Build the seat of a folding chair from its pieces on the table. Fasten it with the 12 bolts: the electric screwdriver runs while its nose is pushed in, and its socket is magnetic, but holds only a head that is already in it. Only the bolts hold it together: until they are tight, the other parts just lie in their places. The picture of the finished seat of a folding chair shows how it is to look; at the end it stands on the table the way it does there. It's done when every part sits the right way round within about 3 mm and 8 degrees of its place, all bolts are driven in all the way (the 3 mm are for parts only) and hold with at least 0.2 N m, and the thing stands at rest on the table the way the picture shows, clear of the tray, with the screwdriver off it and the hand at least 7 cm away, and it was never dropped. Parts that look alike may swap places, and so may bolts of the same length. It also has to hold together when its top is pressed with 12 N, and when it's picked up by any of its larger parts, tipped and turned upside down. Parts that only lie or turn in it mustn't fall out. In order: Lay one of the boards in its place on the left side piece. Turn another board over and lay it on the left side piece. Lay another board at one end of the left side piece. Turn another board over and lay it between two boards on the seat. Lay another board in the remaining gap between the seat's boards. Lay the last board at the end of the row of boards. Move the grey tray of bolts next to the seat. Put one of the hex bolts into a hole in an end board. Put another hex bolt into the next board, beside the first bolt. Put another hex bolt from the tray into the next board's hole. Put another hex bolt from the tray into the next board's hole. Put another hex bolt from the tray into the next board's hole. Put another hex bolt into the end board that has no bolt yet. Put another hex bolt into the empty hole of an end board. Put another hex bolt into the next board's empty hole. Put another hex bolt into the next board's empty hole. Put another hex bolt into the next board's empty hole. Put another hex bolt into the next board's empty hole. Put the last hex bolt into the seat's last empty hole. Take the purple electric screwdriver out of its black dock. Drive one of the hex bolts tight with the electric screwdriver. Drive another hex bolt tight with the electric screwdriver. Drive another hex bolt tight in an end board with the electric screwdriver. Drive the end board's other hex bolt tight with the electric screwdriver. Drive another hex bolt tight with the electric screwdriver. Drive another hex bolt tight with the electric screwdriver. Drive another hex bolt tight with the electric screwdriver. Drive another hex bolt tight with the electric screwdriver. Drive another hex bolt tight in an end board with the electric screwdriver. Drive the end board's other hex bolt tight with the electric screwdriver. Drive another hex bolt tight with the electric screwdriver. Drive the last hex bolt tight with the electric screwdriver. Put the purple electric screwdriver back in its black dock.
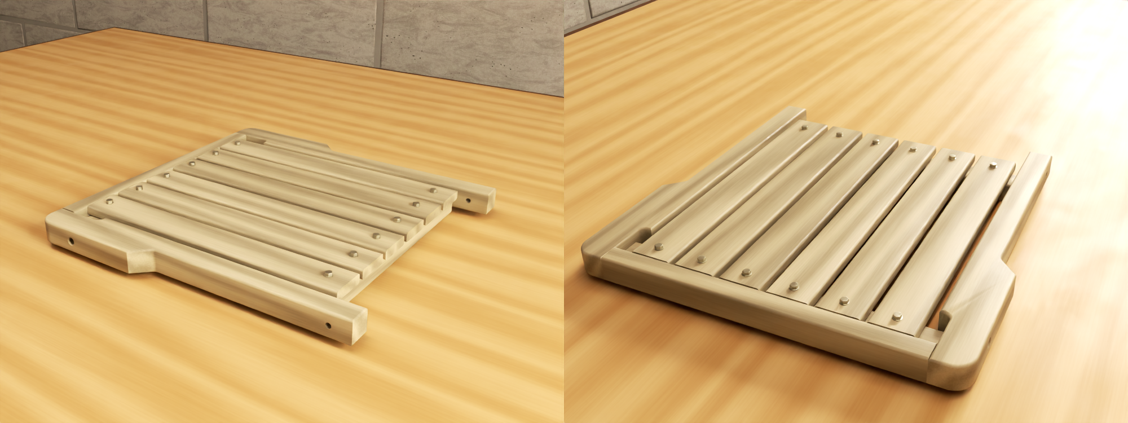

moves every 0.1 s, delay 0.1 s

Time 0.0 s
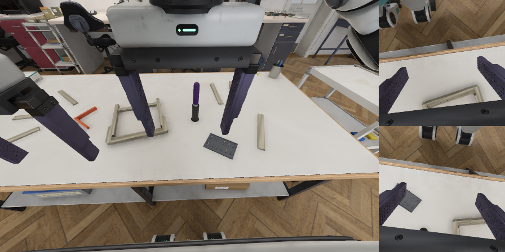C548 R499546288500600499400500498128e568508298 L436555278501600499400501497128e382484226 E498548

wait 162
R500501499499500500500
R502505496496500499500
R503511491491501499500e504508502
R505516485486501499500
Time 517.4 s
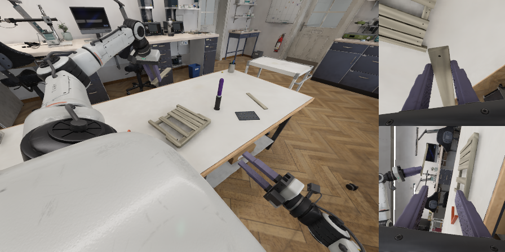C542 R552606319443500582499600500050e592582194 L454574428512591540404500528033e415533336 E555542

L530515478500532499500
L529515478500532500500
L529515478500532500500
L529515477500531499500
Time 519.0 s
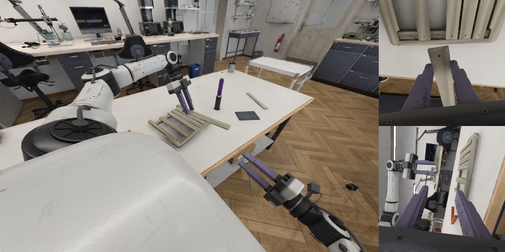C542 R552606319443500582499600500050e592582194 L502600387533591473562501578033e431543345 E555542

L514508487500518500500
L509506491500512500500
L506503494500508500500
L503502496500505500500
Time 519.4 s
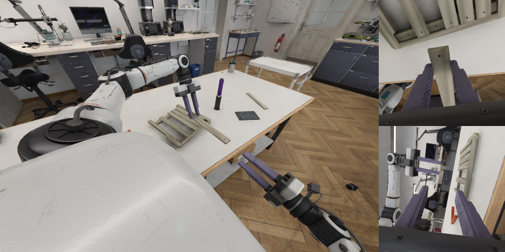C542 R552606319443500582499600500050e592582194 L508604382524591465580501560033e440546348 E555542

L502502498500503499500
L501501499500502499500
L501500500500501500500
hold
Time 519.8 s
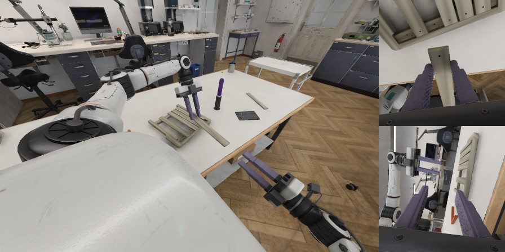C542 R552606319443500582499600500050e592582194 L508604381523591465583500556033e441546349 E555542

hold
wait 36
R498500502
R492500510
R486500519
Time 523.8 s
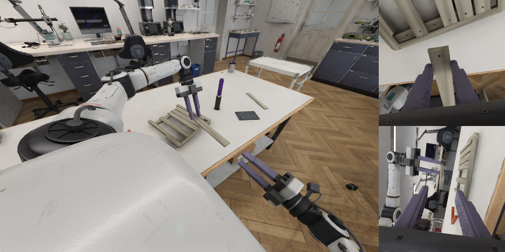C542 R551606320443500582499600500050e592582194 L509604381523591465583501556033e442546349 E555542

R480499527
R478500530
R480500529
R483500524
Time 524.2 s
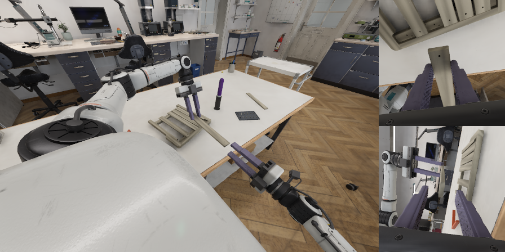C542 R543606332443500582499600500050e587583205 L509604381523591465583501556033e442546349 E555542

R487500518
R492500512
R495500508
R496500505
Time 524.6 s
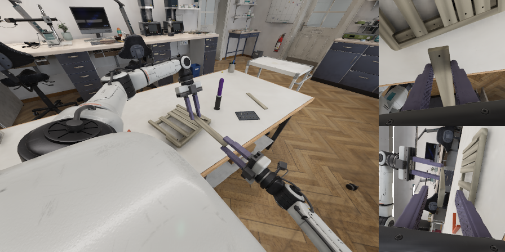C542 R538606339443500582499600500050e581584213 L509604381523591465583501556033e442546349 E555542

R497500504
hold
hold
R500500500500500500493
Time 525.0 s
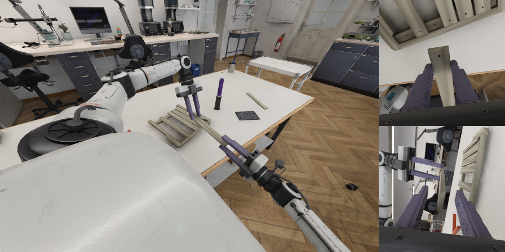C542 R537606341443500582499600500050e580584215 L509604381523591465583501556033e442546349 E555542

hold
hold
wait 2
R500500500500500500493
hold
